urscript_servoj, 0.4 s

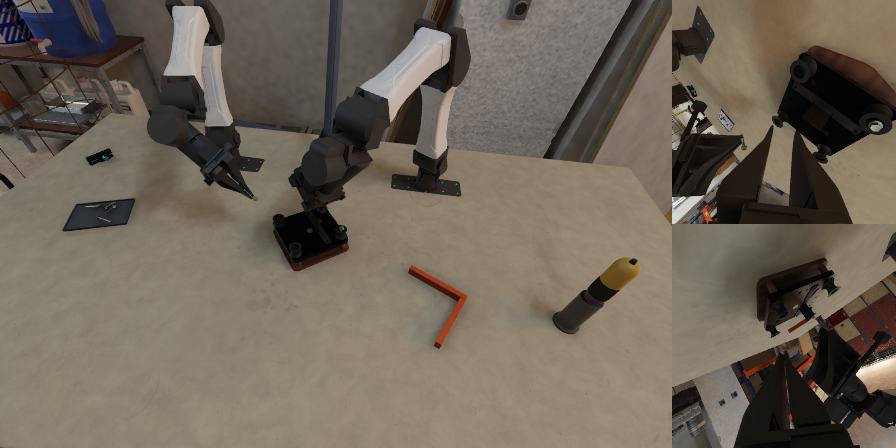R joints 12 -15 133 21 42 -16, 323 -122 123, 27 82 -51, -80 49 36, 3. L joints 33 13 95 53 56 0, 307 24 123, -9 -62 -78, 61 59 -53, 25. Camera 841 160 618, -68 -11 -73, -17 99 1
servoj([0.2103, -0.2567, 2.3129, 0.3739, 0.7304, -0.2789]) # right
rq_move(243) # right
servoj([0.5801, 0.2307, 1.6668, 0.9208, 0.9724, -0.0033]) # left
rq_move(168) # left

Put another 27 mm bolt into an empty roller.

servoj([0.3656, -0.3413, 2.4013, 0.3202, 0.6721, -0.1815]) # right
rq_move(255) # right
servoj([0.5509, 0.2707, 1.6378, 0.9001, 0.7171, 0.0043]) # left
